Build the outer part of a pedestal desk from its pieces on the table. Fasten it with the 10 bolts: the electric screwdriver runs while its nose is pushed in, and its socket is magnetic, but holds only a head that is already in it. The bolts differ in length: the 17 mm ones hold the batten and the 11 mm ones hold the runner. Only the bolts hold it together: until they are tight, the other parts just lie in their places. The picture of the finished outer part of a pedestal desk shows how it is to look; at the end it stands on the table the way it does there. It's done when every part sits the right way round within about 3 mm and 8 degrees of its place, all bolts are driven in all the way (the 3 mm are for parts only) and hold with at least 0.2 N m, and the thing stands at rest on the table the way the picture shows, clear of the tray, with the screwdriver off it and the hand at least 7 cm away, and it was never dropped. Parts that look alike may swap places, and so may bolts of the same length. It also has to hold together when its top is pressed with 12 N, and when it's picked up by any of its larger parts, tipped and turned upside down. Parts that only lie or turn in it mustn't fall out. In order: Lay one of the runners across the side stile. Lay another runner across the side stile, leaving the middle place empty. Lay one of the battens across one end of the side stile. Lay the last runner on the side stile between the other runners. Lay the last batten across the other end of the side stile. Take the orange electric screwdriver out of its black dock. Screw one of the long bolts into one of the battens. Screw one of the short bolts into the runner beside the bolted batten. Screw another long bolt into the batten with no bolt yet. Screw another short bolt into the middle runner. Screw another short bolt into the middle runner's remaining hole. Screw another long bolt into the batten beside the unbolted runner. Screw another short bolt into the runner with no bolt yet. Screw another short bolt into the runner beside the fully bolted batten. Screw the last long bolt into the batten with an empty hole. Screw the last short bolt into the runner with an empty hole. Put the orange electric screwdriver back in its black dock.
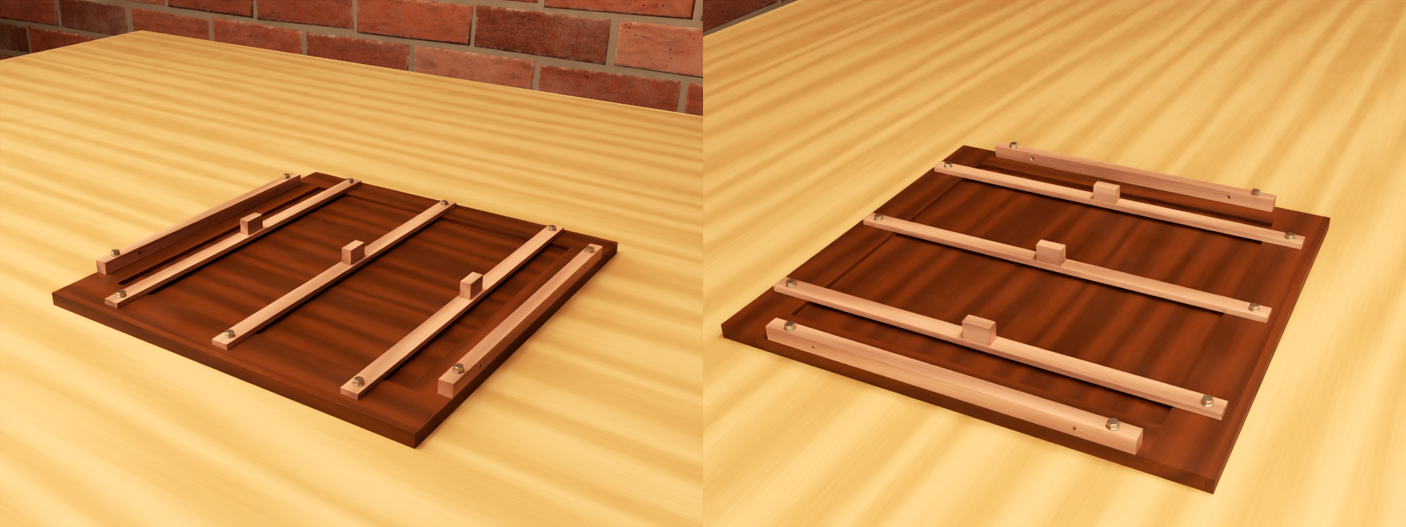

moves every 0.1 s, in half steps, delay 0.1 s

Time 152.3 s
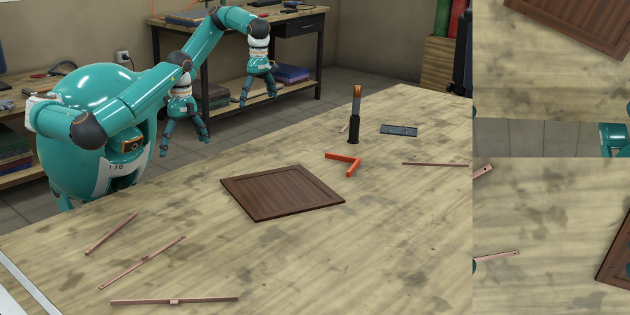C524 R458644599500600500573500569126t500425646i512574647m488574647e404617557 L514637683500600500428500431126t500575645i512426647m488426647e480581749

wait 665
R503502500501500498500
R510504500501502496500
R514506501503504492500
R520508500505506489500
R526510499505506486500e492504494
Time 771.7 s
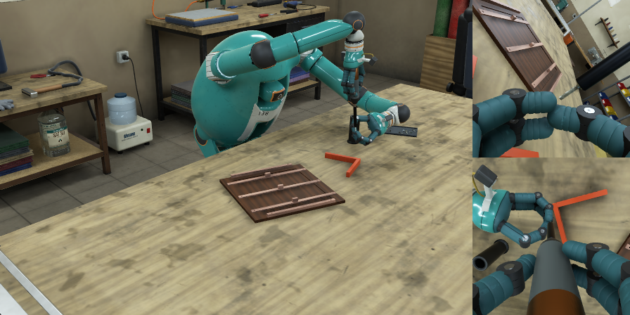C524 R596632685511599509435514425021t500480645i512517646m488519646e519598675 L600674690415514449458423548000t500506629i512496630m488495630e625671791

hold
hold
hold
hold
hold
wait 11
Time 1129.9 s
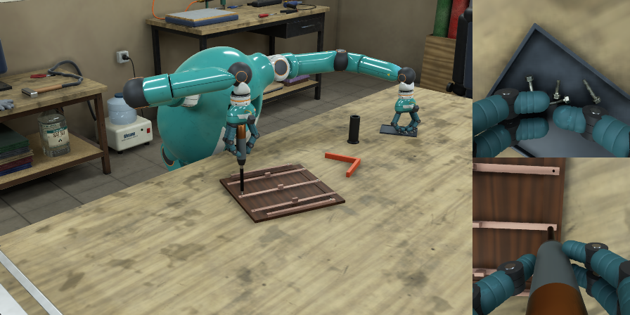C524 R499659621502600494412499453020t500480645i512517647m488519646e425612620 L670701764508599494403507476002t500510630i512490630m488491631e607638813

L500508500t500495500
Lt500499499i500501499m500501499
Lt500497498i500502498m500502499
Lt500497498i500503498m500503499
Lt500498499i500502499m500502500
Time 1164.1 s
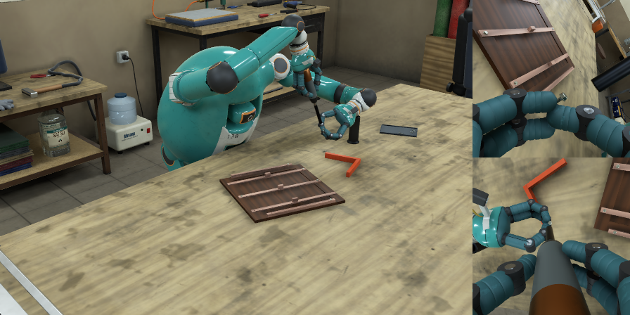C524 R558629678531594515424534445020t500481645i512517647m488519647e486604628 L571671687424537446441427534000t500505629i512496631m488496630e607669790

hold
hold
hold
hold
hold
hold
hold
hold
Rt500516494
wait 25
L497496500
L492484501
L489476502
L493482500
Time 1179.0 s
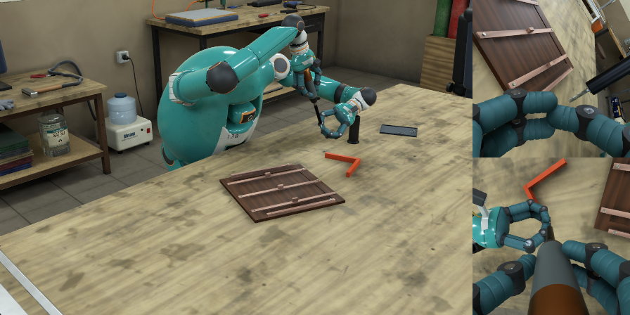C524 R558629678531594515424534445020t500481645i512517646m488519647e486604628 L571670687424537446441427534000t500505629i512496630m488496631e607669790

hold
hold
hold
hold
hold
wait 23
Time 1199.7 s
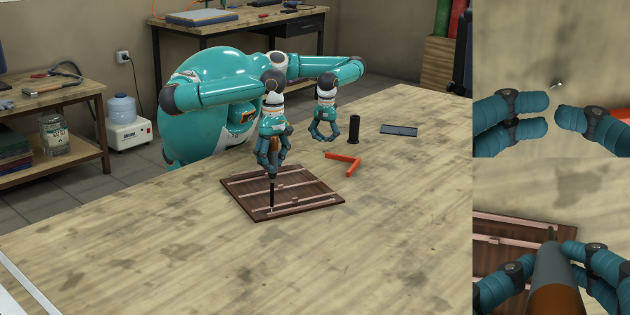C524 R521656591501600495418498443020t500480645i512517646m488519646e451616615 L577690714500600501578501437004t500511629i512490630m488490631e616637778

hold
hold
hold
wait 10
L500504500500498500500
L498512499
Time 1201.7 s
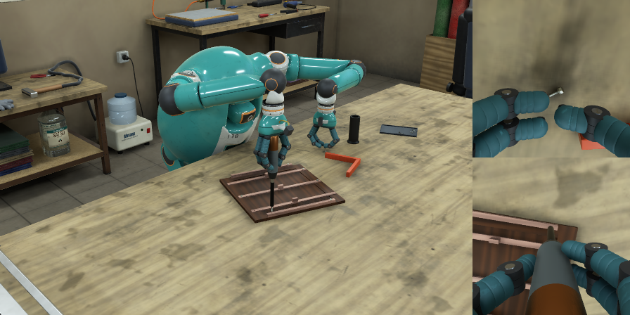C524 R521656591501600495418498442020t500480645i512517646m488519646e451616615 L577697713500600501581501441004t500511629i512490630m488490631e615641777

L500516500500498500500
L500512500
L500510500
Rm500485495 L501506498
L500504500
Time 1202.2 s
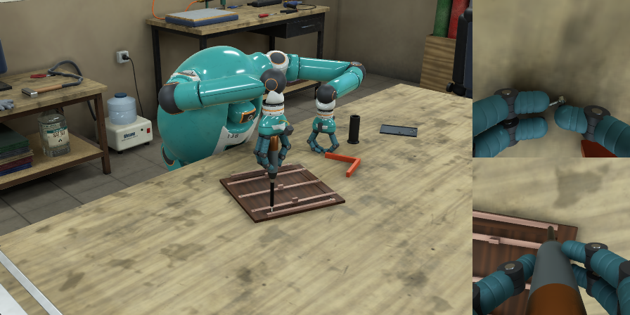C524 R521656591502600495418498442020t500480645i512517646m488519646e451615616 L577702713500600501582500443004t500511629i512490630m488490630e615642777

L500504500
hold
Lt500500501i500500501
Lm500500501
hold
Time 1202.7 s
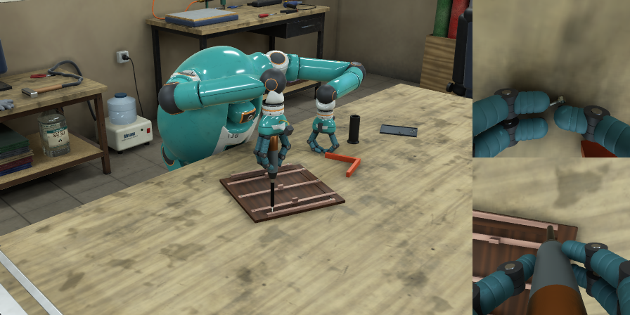C524 R521656591502600495418498442020t500480645i512517646m488519646e451615616 L577702713500600501582500443003t500511629i512490630m488490630e615642777

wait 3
Li500499501
hold
Lm500499501
Lt500501501
hold
L500502503t500500501m500500501
Li500500501
Lt500499501i500501501m500501501
Lt500495500i500505500m500505500
Li500505500
Lt500500499i500501499m500501499
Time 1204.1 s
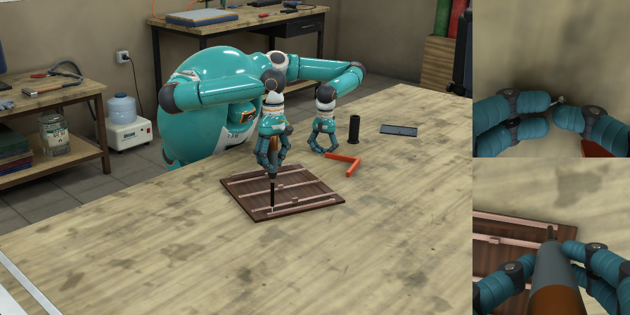C524 R521656591502600495418498442020t500480645i512517646m488519646e451615616 L577702713500600501582500443000t500508630i512492631m488492631e615642777

Lt500498499i500502499m500502499
Lt500496497i500504498m500504498
Lt500494497i500505498
Lt500496498
Lt500499499i500501500m500501500
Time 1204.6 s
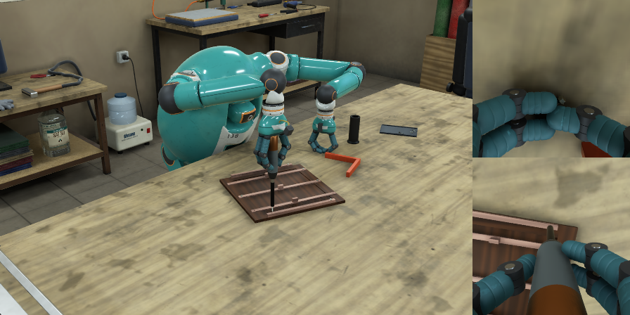C524 R521656591502600495418498442020t500480645i512517646m488519646e451615616 L577702713500600501582500443000t500505628i512496629m488496629e615642777

Le498532503
hold
hold
Lt500498499
hold
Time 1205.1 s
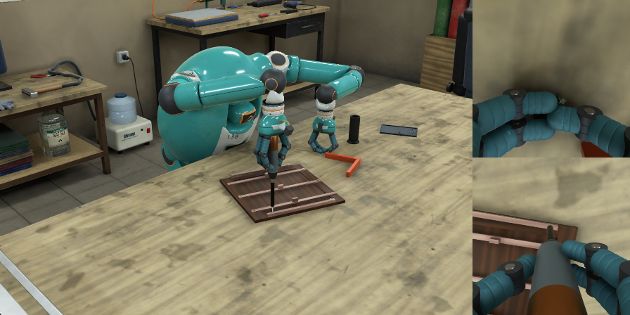C524 R521656591502600495418498442020t500480645i512517646m488519646e451615616 L577702713500600501582500443000t500506628i512496629m488496630e615646777

hold
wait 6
Rt500518493
hold
hold
hold
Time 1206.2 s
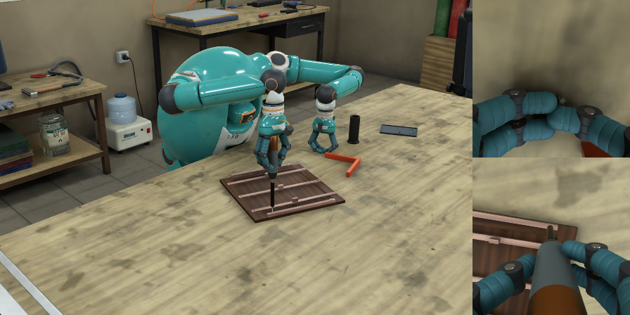C524 R521656591502600495418498442020t500481645i512517646m488519646e451615615 L577702713500600501582500443000t500506628i512496629m488496630e615646777

hold
hold
hold
hold
hold
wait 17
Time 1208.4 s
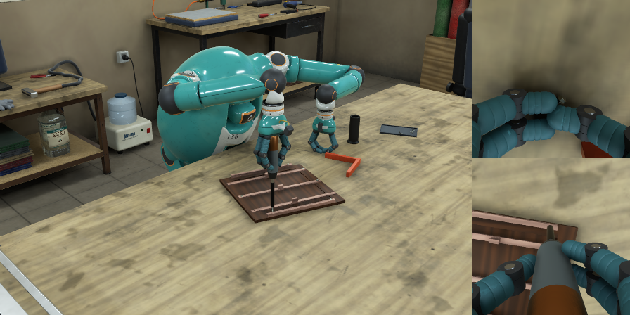C524 R521656591502600495418498442020t500481645i512517646m488519646e451615615 L577702713500600501582500443000t500506628i512496629m488496630e615646777

hold
hold
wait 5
Ri500488496
hold
hold
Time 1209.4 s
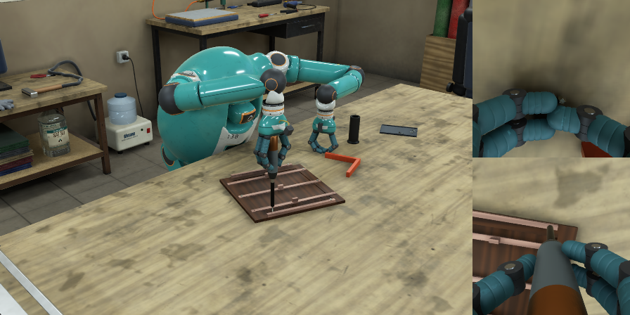C524 R521656591502600495418498442020t500481645i512517646m488519647e451615615 L577702713500600501582500443000t500506628i512496629m488496630e615646777

hold
hold
hold
hold
hold
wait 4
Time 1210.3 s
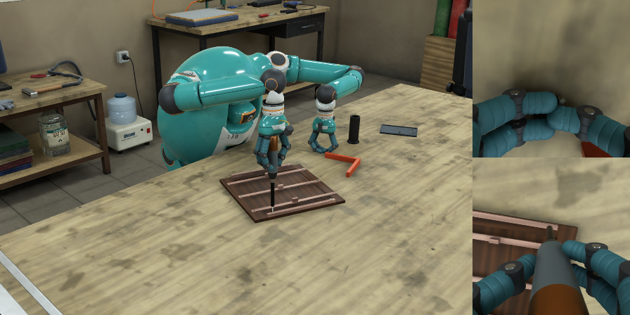C524 R521656591502600495418498442020t500481645i512517647m488519647e451615615 L577702713500600501582500443000t500506628i512496629m488496630e615646777

hold
hold
hold
hold
hold
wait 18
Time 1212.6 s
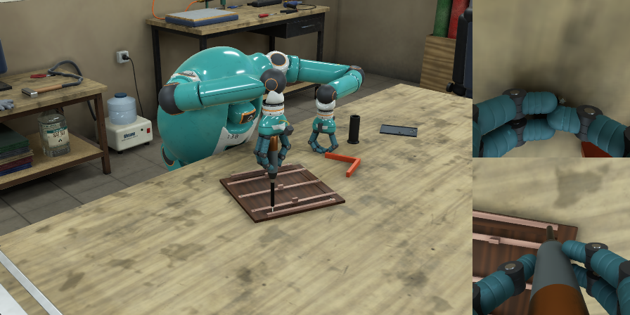C524 R521656591502600495418498442020t500481645i512517647m488519647e451615615 L577702713500600501582500443000t500506628i512496629m488496630e615646777

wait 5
R499500502500500503500
hold
R502504501500500503500t500517493m500484494
R500506500i500487495
R500508500
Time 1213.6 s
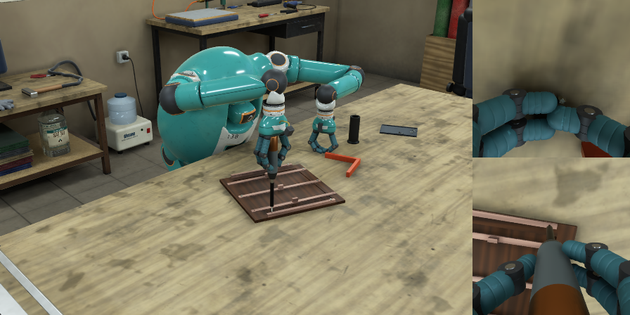C524 R521657591500600495418497442020t500481645i512517647m488519647e452615615 L577702713500600501582500443000t500506628i512496629m488496630e615646777

R500506500
R500502500
hold
hold
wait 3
R500502500
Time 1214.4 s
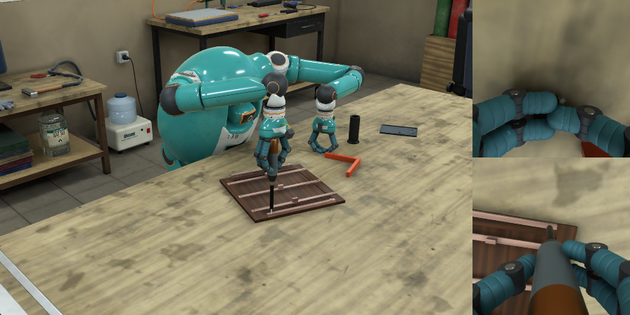C524 R521658591500600495418497442020t500481645i512517646m488519647e452616615 L577702713500600501582500443000t500506628i512496629m488496630e615646777

R500506500
R500508500
R500506500
R500504500
R500502500
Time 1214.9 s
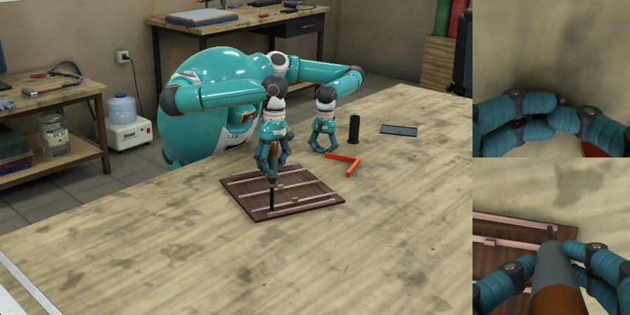C524 R521660591500600495418497442020t500481645i512517646m488519647e451617615 L577702713500600501582500443000t500506628i512496629m488496630e615646777

R500502500
R502504501
hold
hold
Ri500488496
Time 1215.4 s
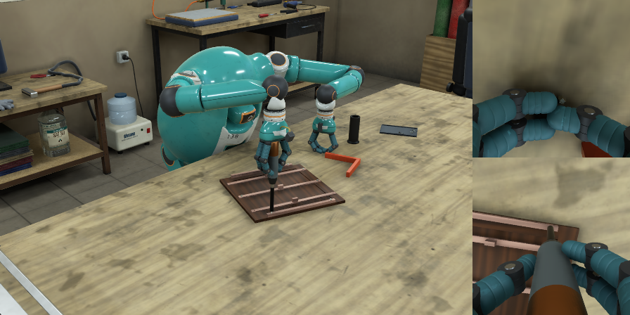C524 R521660591500600495418497442020t500481645i512517646m488519646e452617615 L577702713500600501582500443000t500506628i512496629m488496630e615646777

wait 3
R498506499
R498510499
R498510499
hold
R500508500
hold
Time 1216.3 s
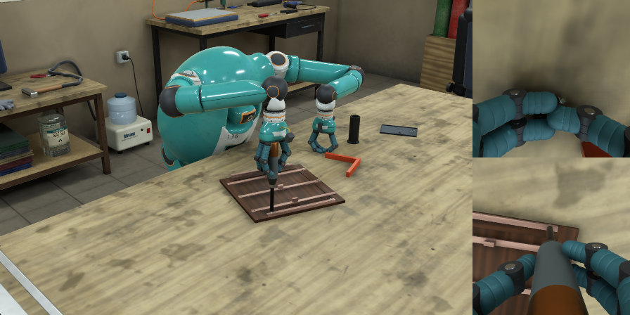C524 R521661591500600495418497442020t500481645i512517646m488519646e451617615 L577702713500600501582500443000t500506628i512496629m488496630e615646777

hold
R498508499
hold
R497506498
hold
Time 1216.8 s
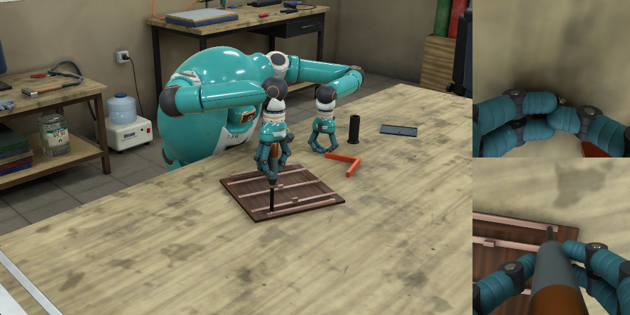C524 R521661591500600495418497442020t500481645i512517646m488519646e451617615 L577702713500600501582500443000t500506628i512496629m488496630e615646777

hold
hold
hold
hold
hold
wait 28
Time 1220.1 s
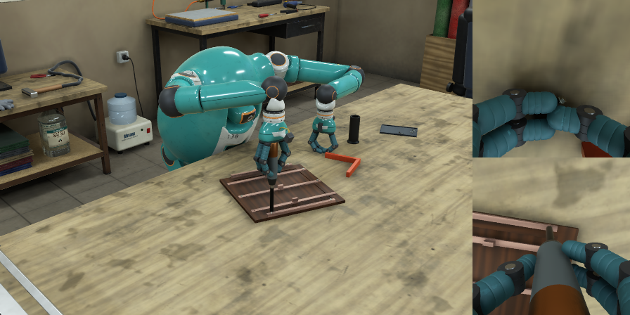C524 R521661591500600495418497442020t500481645i512517646m488519646e451617615 L577702713500600501582500443000t500506628i512496629m488496630e615646777

R500500500
R500492500
R500492500
hold
R500496503
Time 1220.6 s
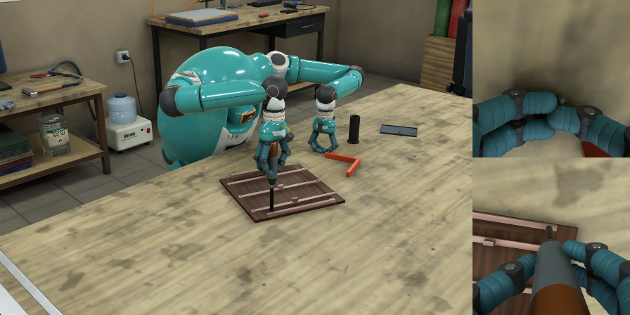C524 R521660591499600495418497442020t500481645i512517647m488519647e451617615 L577702713500600501582500443000t500506628i512496629m488496630e615646777

R500500503
R500502500
R500502500
R500502500
hold
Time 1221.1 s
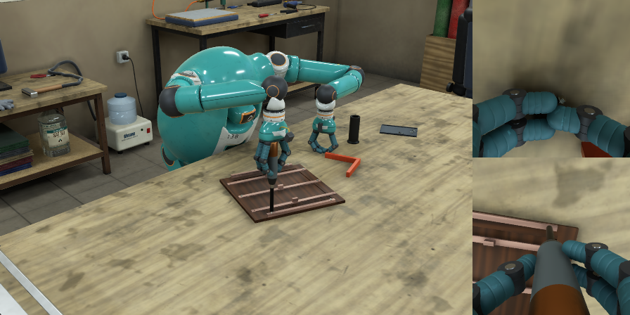C524 R521661591500600495418497442020t500481645i512517647m488519647e451617615 L577702713500600501582500443000t500506628i512496629m488496630e615646777

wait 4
R500504500
R500508500
R500510500
R501510498
hold
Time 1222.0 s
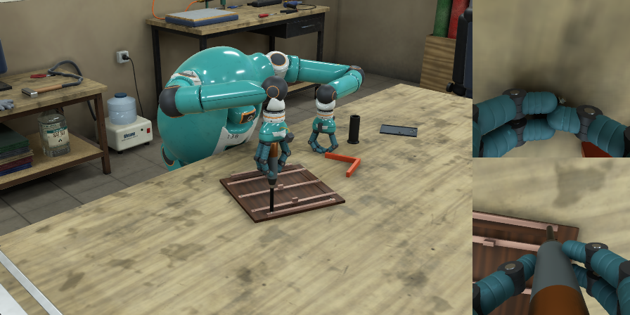C524 R521661591500600495418497442020t500481645i512517646m488519646e451617615 L577702713500600501582500443000t500506628i512496629m488496630e615646777

R500506500
hold
hold
R498506499
hold
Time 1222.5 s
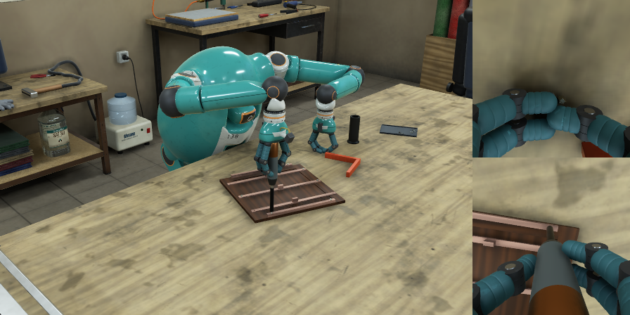C524 R521661591500600495418497442020t500481645i512517646m488519646e451617615 L577702713500600501582500443000t500506628i512496629m488496630e615646777

hold
hold
R500506500
hold
hold
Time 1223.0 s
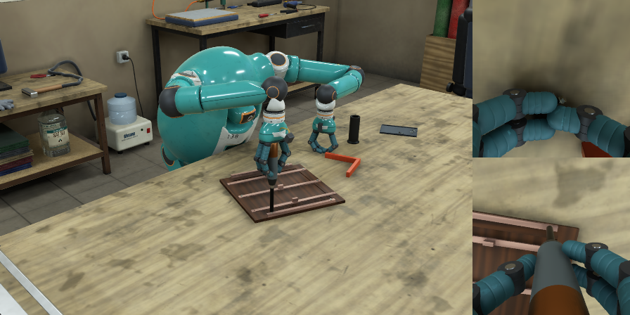C524 R521661591500600495418497442020t500481645i512517646m488519646e451617615 L577702713500600501582500443000t500506628i512496629m488496630e615646777

hold
hold
hold
R501506498t500522490i500484493m500481492
R501508498t500523489i500483493m500480492
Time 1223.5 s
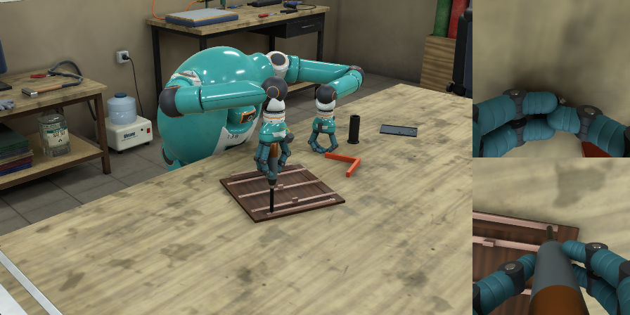C524 R521661591500600495418497442020t500481645i512517646m488519646e451617615 L577702713500600501582500443000t500506628i512496629m488496630e615646777

R500510500
R500512500
hold
R500510500
R498512499
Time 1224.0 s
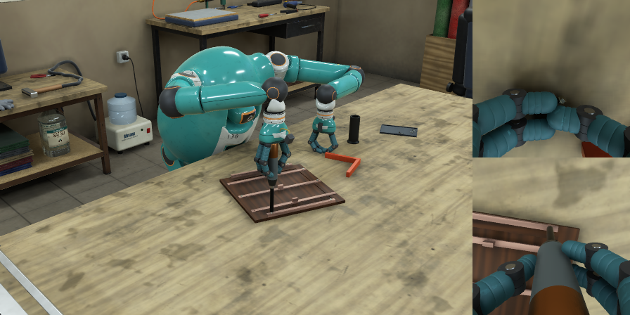C524 R521662591500600495418497442019t500481645i512517646m488519646e451618615 L577702713500600501582500443000t500506628i512496629m488496630e615646777

hold
hold
R501512498
hold
hold
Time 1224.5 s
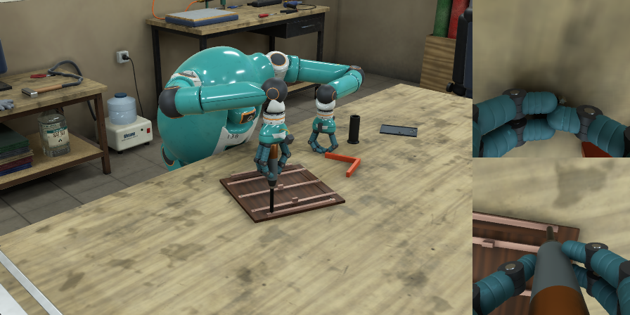C524 R521662591500600495418497442019t500481645i512517646m488519646e451618615 L577702713500600501582500443000t500506628i512496629m488496630e615646777

R500512500
hold
hold
hold
hold
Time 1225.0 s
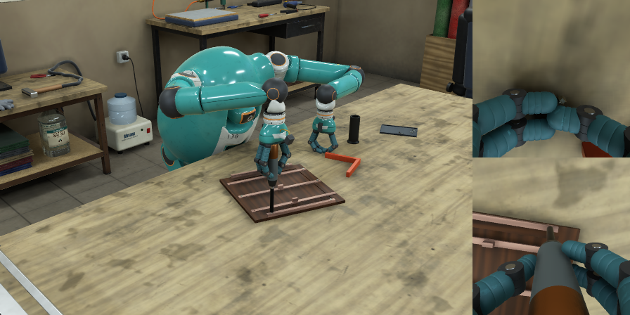C524 R521662592500600495418497442019t500481645i512517646m488519646e451618615 L577702713500600501582500443000t500506628i512496629m488496630e615646777

hold
hold
R498512499e504534495
Le499500502
Re501516498 L500496500
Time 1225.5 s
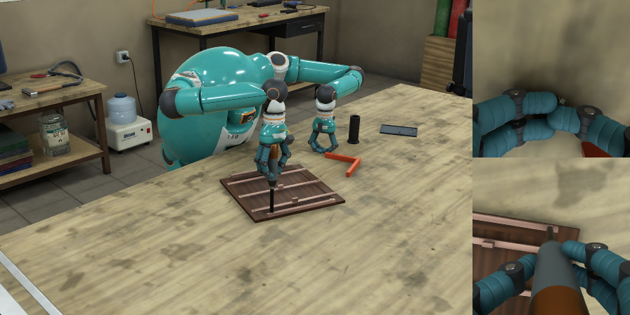C524 R521663592500600495418497442019t500481645i512517646m488519646e451620615 L577702713500600501582500443000t500506628i512496629m488496629e615647777

Ri500482493m500481493 L501488498e498486503
Re501512498 L500474500499504502500
R501512498 L501452496496508502500e502468504
L495454494494520505500t500499500
L497456483486536509500
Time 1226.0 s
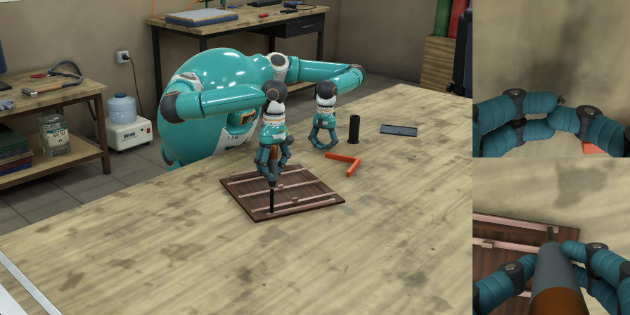C524 R521663591500600495418497443020t500481644i512517646m488519646e452622614 L577697713499600500580501440000t500506628i512496630m488496630e615644778

L497470483482548514500
R500512500 L500478483479552515500
L499482482478554514500
L500484480476556512500
L500484480472556512500
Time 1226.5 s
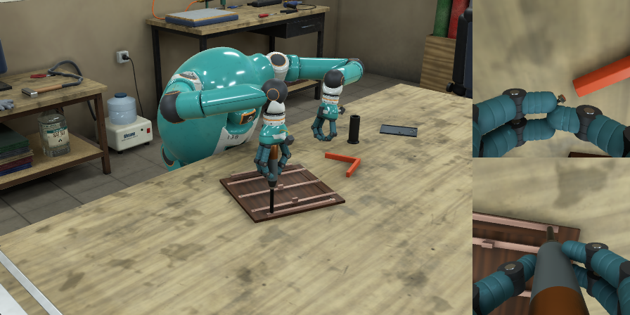C524 R521663592500600495418497442020t500481644i512517646m488519646e451622614 L575688709484598486548495412000t500506629i512496630m488496630e615640784

R500514500 L498484479470554510500m500500501
L498484479468552507500
L498484479466552505500
L501482478464552506500m500501499
L501482478462550505500
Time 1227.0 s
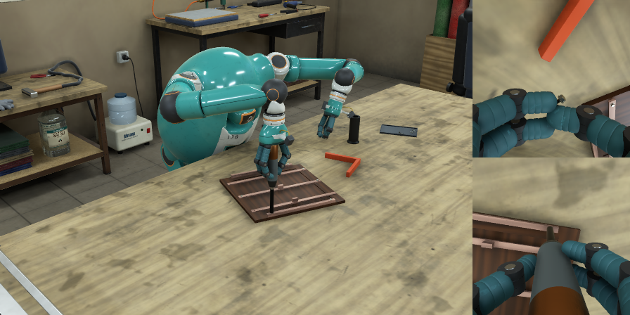C524 R521663592500600494418497442020t500481644i512517646m488519646e451622614 L574683703465590472501471404000t500505629i512496630m488496631e614642790

L498484479460548501500
L496486478458546499500
L496486478457544498500e494524508
L497486480454542499500
L499486482452540498500
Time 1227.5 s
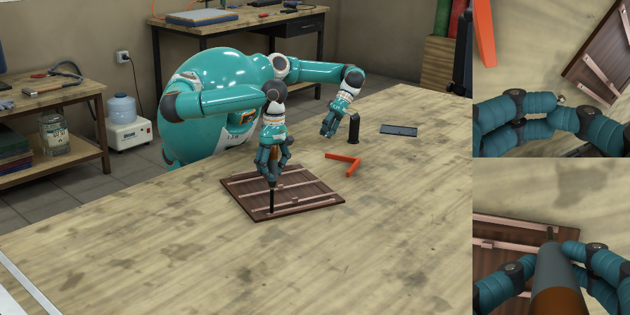C524 R521663592500600495418497443020t500481644i512517646m488519646e451621614 L573678697448575460463438431000t500505629i512496630m488496630e613649793

L498488479452538495500
R501514498 L498486479450536494500
L498486479449534492500
L496486478447532491500
L494486478447530491500
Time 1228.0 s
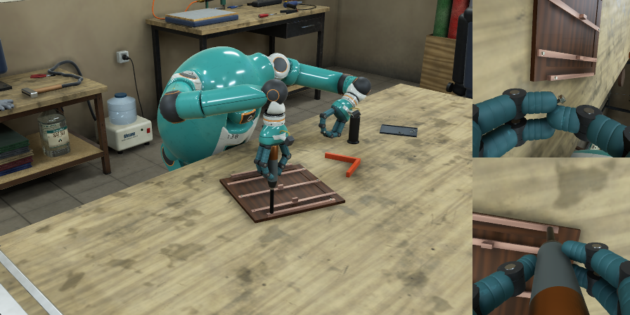C524 R521663591500600495418497443020t500481644i512517646m488519646e451621614 L572673691434557450444419482000t500505629i512496630m488496630e610660793

L494486481451526492500
R498512499i500483493 L497490483457522494500
L497492488469516495500
L499494492480510498500
R500514500 L498498496488506499500
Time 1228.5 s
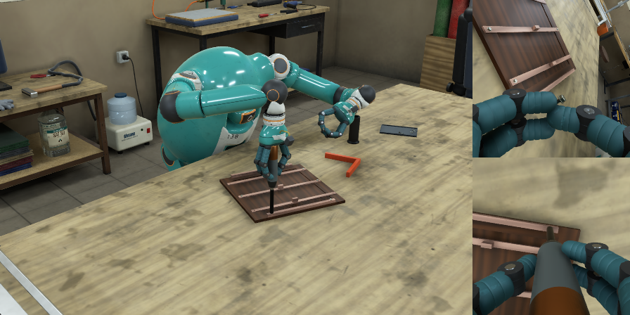C524 R521663591500600495418497442020t500481644i512517646m488519646e451621614 L571670687426540446440424527000t500505629i512496630m488496630e606672788

Ri500482493
hold
hold
hold
L501500498
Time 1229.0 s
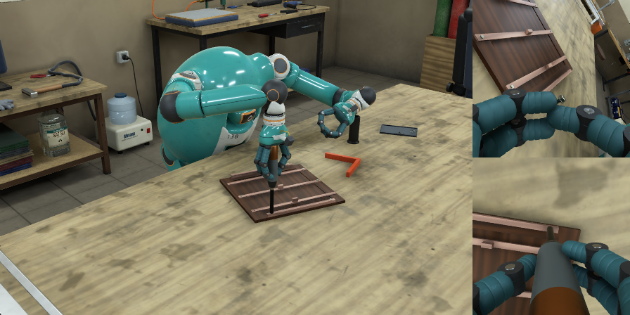C524 R521663592500600495418497443020t500481644i512517646m488519646e451621614 L570669686424536446441427534000t500505629i512496630m488496630e605674787

hold
hold
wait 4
R496512495504500498500t500521491i500483494m500481493
R490508493507500493500t500520492i500484494m500482494
R481506486511500485500t500519492i500485494m500483494
